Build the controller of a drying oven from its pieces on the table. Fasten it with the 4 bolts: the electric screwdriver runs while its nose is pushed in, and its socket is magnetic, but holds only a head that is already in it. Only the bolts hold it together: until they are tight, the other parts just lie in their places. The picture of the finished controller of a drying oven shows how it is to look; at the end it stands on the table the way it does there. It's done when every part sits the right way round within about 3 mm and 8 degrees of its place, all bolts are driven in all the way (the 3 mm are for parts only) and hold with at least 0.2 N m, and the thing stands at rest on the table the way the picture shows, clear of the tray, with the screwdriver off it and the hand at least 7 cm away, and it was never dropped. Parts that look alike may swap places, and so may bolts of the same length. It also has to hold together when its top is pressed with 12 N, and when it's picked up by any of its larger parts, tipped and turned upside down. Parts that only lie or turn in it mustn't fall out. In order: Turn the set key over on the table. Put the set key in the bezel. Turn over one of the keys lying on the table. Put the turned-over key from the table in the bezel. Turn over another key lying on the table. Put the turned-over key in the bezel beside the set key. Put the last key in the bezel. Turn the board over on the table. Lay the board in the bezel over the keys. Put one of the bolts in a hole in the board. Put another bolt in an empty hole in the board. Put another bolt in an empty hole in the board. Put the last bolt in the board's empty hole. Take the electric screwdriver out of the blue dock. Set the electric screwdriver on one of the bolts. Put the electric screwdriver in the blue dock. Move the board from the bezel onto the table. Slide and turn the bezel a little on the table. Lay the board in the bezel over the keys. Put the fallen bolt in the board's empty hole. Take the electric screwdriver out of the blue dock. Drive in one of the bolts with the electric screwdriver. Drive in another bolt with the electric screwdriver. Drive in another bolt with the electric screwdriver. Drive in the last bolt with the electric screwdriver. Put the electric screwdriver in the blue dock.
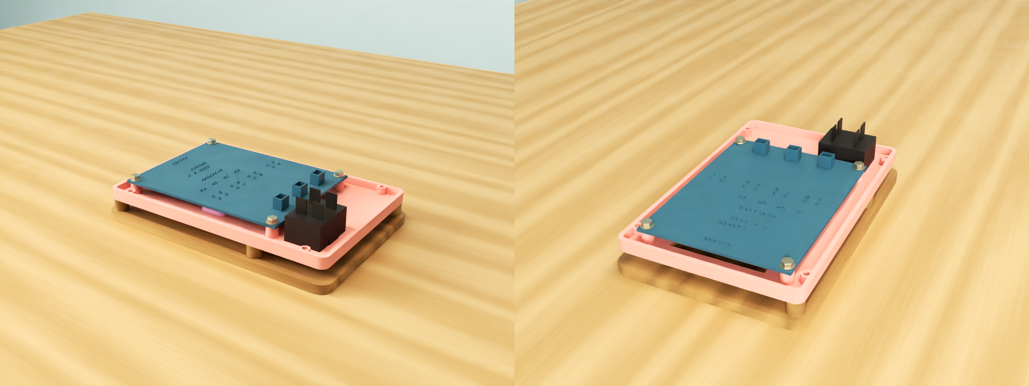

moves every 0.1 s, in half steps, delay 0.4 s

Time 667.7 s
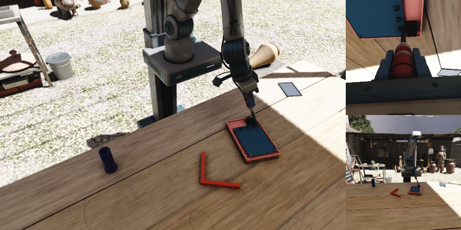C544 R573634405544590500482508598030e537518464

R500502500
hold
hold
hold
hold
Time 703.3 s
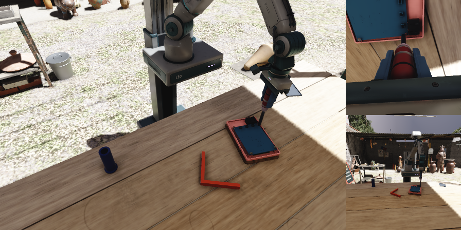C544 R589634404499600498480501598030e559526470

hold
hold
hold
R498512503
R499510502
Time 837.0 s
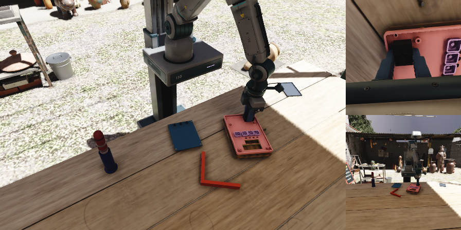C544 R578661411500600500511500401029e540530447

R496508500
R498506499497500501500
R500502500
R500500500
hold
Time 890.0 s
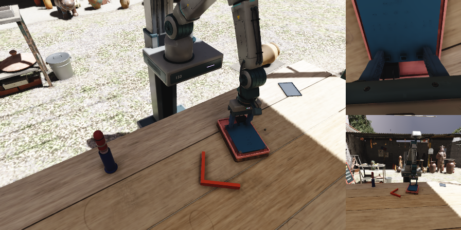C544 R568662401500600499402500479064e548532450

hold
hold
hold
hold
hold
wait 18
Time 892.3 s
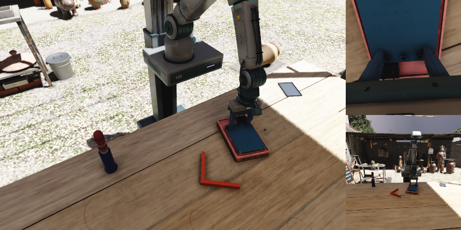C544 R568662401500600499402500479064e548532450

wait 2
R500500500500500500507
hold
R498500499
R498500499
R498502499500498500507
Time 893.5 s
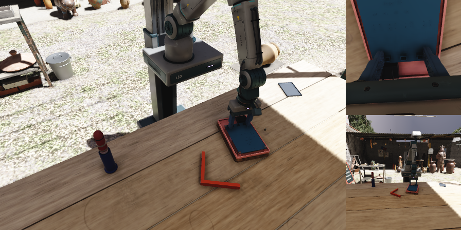C544 R567663401500600500402500478065e547532450

hold
hold
R500500500502500501500
R500500500504500500500
R500502500504500500500
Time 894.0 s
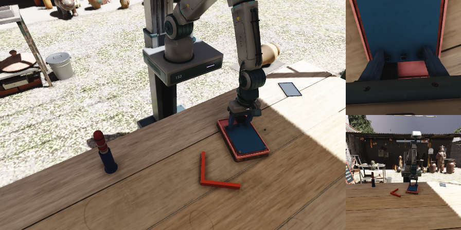C544 R567663401500600500402500478065e547533449

R500502500504500500500
R501500498503500502500
R501500498503500502500
hold
R501500498502500501500
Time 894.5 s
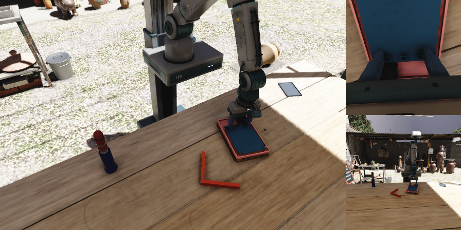C544 R567663401500600502402500478065e547534448

hold
R501500498500500500500
hold
hold
hold
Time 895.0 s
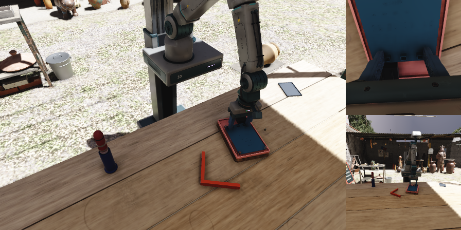C544 R568663401499600505402500479065e548534448

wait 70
R500500500500500500514
R500500500500500500505
hold
hold
hold
hold
hold
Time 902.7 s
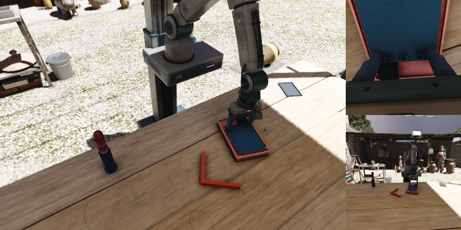C544 R568663401499600505402500479079e548534448

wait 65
R498498499
R498492499
R498482499
R500470500
R503460499
R506454501500504500500
R515456502498512499500
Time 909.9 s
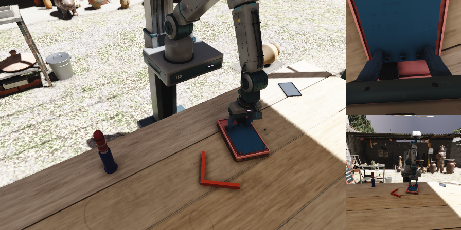C544 R568663401499600505402500479070e547534448

R530466504498526499500
R547478506498542499460
R565490508497556501460
R576498509497566501461
R584504511497570501500
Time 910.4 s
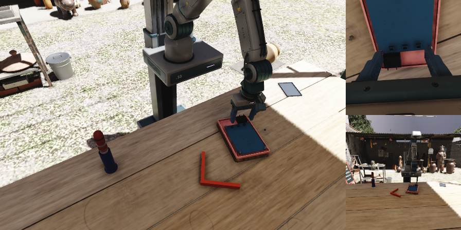C544 R570652401500600504401500485070e546528454

R581508512497568501500
R570512511497558501500
R551522508497546501500
R532532505497530501500
R520538502498516499500
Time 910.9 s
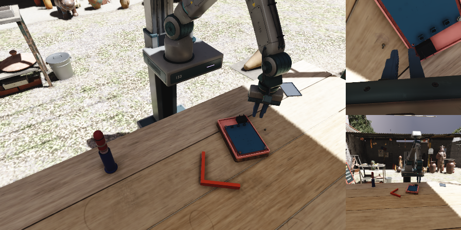C544 R589650404501600502408500540016e560532461

R507542500500506500500
R500542500500502500500
R500538500
R500530500
R501520498
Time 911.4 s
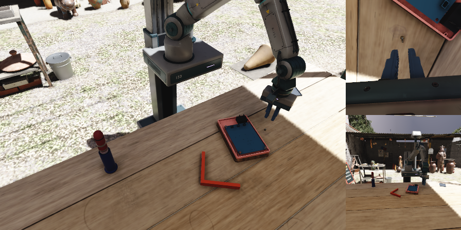C544 R599658406501600500425501566016e569540462

R498512499
hold
R500500500
hold
hold
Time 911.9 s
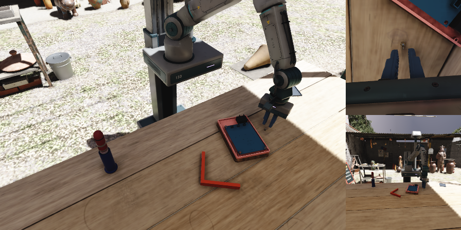C544 R599666406500600500425500566016e571544460

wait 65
R500502500500500500497
R500504500500500500507
R500506500500498500500
R500510500
R498514499500498500500
R498518499500498500500
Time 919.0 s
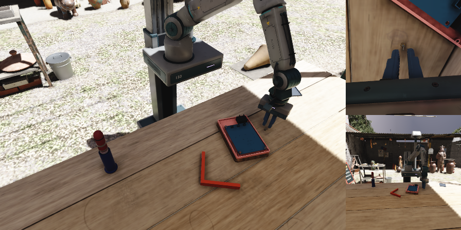C544 R599666406500600500425501566013e571544459

R500516500500498500500
R500514500
R500510500
hold
R501502498
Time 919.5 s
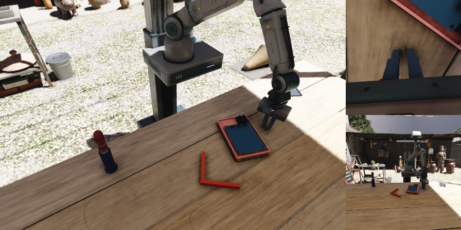C544 R599670406500600500424500565013e572546458

hold
R500500500500500500487
hold
R500500500
hold
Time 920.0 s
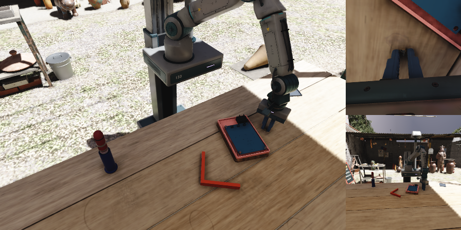C544 R599672405500600500424501565013e572547457

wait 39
R500492500
R499484502
R503470506
R508456509
R519446523
R529442538
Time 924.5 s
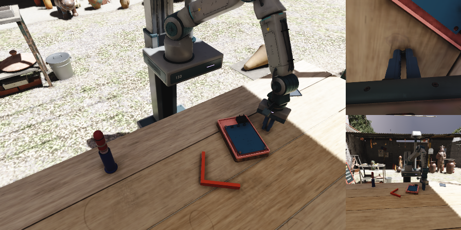C544 R599671405500600500424501565008e572546458

R541452556
R551466571
R558482580
R560492583
R564498585
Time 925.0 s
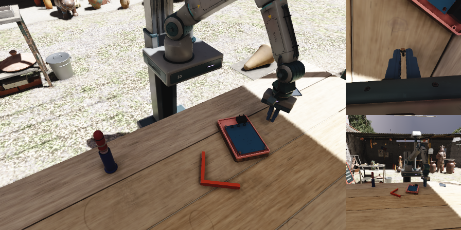C544 R603660410501600499424501565008e571540465

R567502585
R565502584
R563500583
R563496583
R564496585
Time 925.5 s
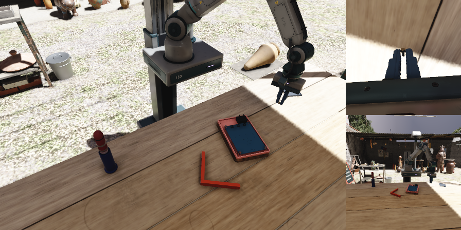C544 R621655433500600499424501565008e577537482

R565500584
R562506580
R558518575
R554530570
R543540557
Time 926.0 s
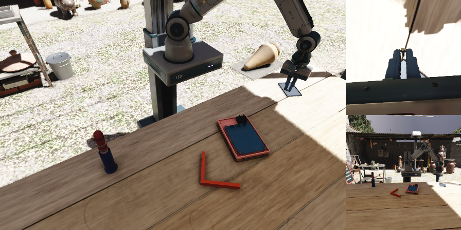C544 R638654456500600499424501565008e583540496

R532546541
R516542523
R508532509
R502520501
R500510500
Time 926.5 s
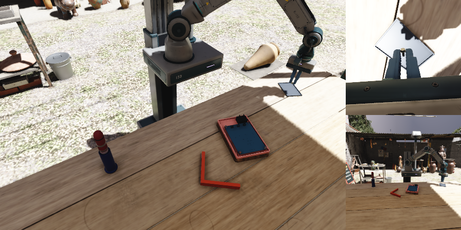C544 R652662474500600500424501565008e590549504

hold
R499502502
hold
hold
hold
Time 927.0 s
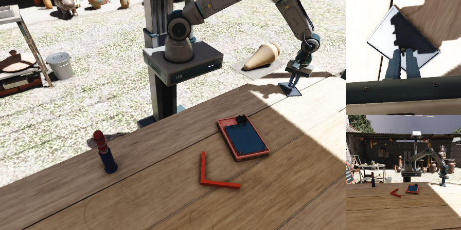C544 R654668476501600500424501565008e592553504

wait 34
R498502499
R498504499
R500506500
R502508501
R500508500
R500506500
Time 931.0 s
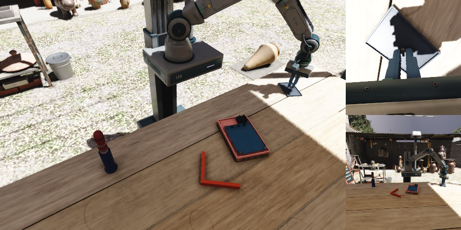C544 R653669476501600500424501565008e592553504

hold
R500502500
hold
hold
R500498500500500500514
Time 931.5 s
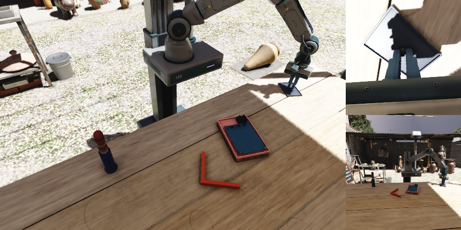C544 R654670476501600500424501565008e593554504

R500498500500500500506
hold
hold
hold
hold
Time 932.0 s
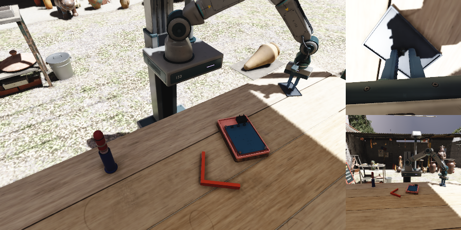C544 R654670476501600500424501565014e593554504

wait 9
R500500500504500498500
R500500500508500493500
R499498497518500485500
R498498499526500478500
R499498497535500472500
R498496499541500466500
R498494499545500462500
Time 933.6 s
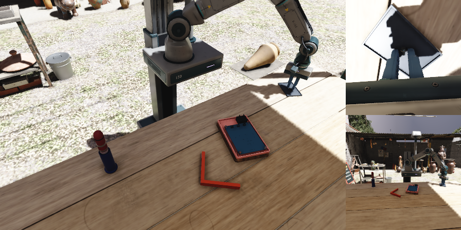C544 R654670477504600504424501565014e592553502

R498492499548500461500
R498492499548500461500
R499492497547500458500
R499494497543500462500
R501494498539500469500e452578412
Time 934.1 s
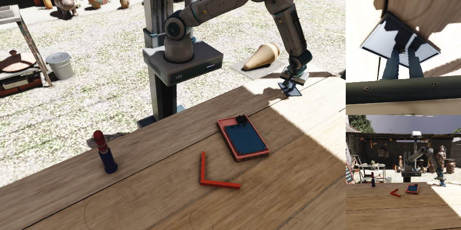C544 R653670477534585541424500565014e580551464

R502496501530500476500
R500498500519500483500
R498498499509500492500
hold
R500500500
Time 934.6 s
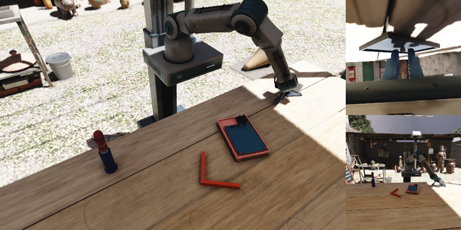C544 R653668476555552565424500565014e565569436

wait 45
R500502500
hold
R500502500
R500502500501500498500
hold
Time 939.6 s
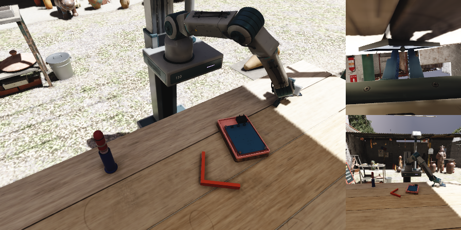C544 R653668476557547567424500565014e564572434

hold
R500498500500500500486
hold
hold
hold
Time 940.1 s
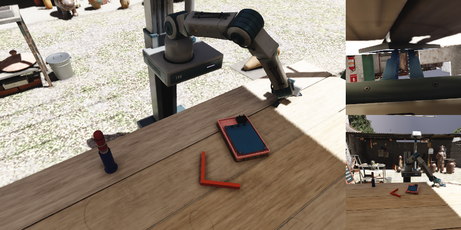C544 R653669476557547568424500565014e564573434

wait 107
R500498500
R500492500
R498484499
R494468494498502503500
R486454488495508504500
R472442477491516508500
R458440464488524514500
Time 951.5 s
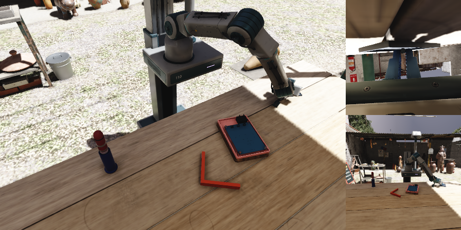C544 R653667476557547567424500565008e563571434

R446450450482532519500
R436468440481538526500
R428482433480542530500
R428492428481544533500
R427500426484546535500
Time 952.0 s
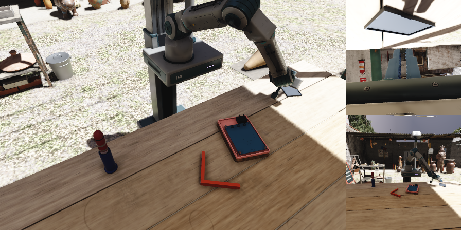C544 R647654470562556555434500575008e552550437

R426502427486546536500
R424502428490546538500
R424498428492548537500
R424498428496548539500
R422498427500546539500
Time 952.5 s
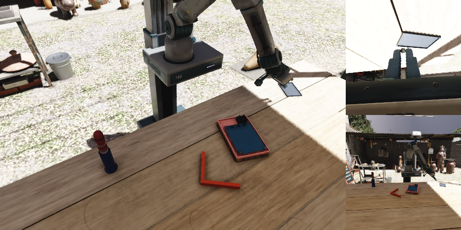C544 R627651451557580519469499595008e545530452

R422500427502546540500
R420502426505548540500
R423502425507548539500
R424504424512546539500
R430512429514542536500
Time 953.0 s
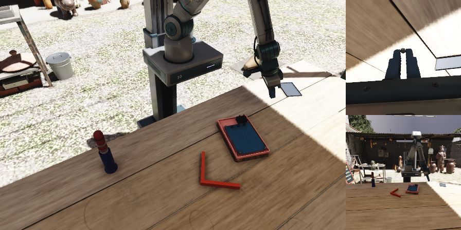C544 R607650432530595497512499599008e558523475

R437520438513538529500
R451526453511528520500
R466530467508518514500
R485530482505510507500
R494526494
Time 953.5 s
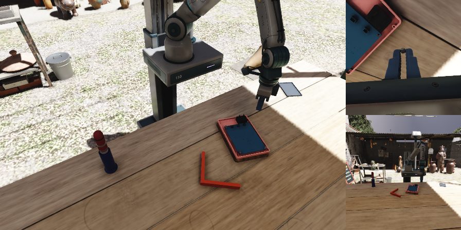C544 R589652415499600500548500588008e570533475

R498518499
R500512500
hold
hold
hold
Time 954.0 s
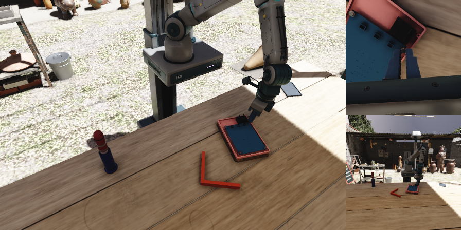C544 R581659407489599508562501579008e575543467

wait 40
R501500498
R501502498
R500506500
R500508500
R501508498
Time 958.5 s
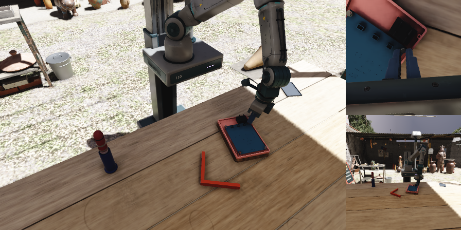C544 R582660407489599508561501579008e575544466

R501508498
R500508500
R500506500
hold
R501502498
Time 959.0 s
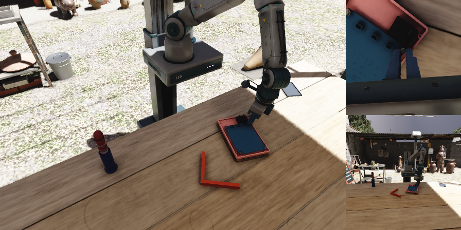C544 R582662406489599508561501579008e576545465

hold
hold
hold
hold
hold
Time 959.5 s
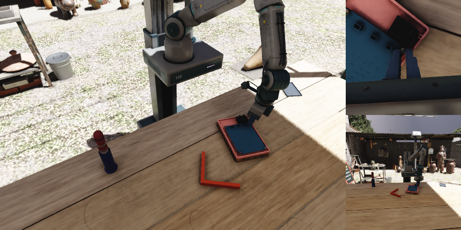C544 R582663406489599508561501579008e576546465

hold
R500502500
hold
hold
hold
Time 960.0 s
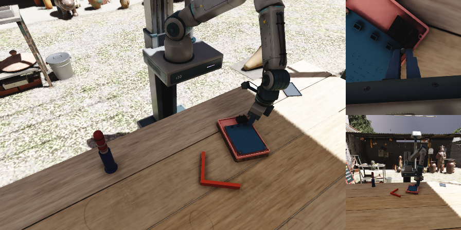C544 R582663406489599508561501579008e576546465

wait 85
R500502500502500501515
R500502500502500501505
hold
hold
hold
R500498500
hold
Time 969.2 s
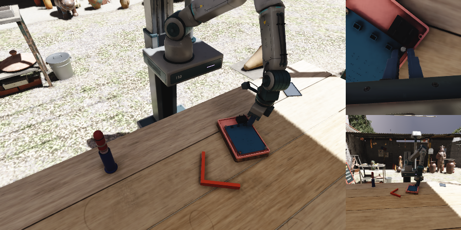C544 R582663406488599508561501579013e576546465

hold
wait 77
R500500500500500500503
hold
R498500499500500500495
hold
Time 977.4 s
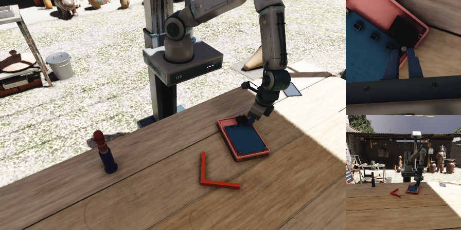C544 R582663406488599508561501579013e576546465

R498500496
hold
hold
R498502499
hold
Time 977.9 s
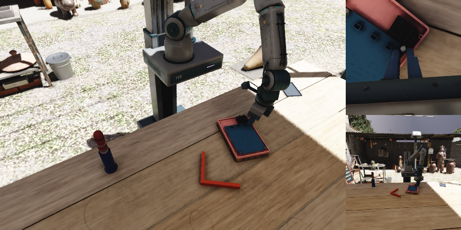C544 R582663406488599508561501579011e576546465

hold
hold
hold
hold
hold
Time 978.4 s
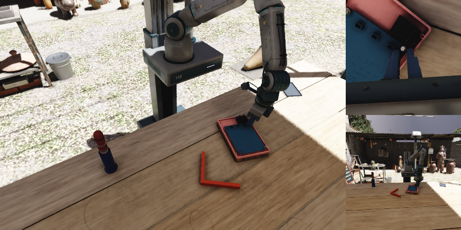C544 R581664406488599508561501579011e576546464

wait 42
R498498499
R498492499
R498484499
R500470500
R500456500
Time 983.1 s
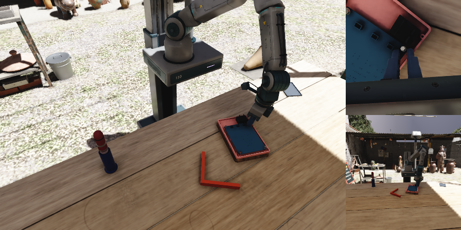C544 R581664406488599508561501579011e576546464

R498440499498502499500
R494430499
R486420496
R478414494500502500535
R473410491
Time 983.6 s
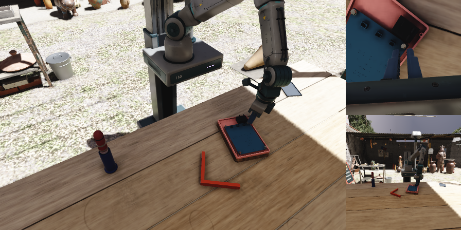C544 R581656406488599508562501579011e574541468

R471406490500504500500
R469408486
R462414485500504500500
R450434483500506500500
R436454479500508500500
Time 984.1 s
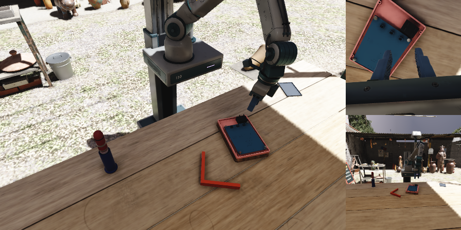C544 R577636404489599507563501578046e567531472

R421474473498508499500
R411488467498508499500
R405496468499510497500
R405498468499512497500
R402498469497510498500
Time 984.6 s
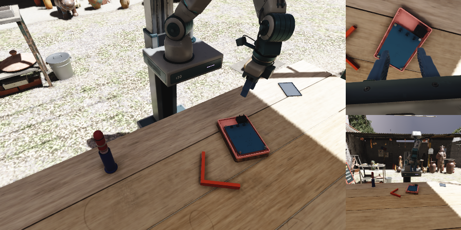C544 R565616400490599508567501574046e557523474

R400498470497510498500
R401498468498510499500
R402500466498512499500
R403500467497512498500
R403500467497510498500
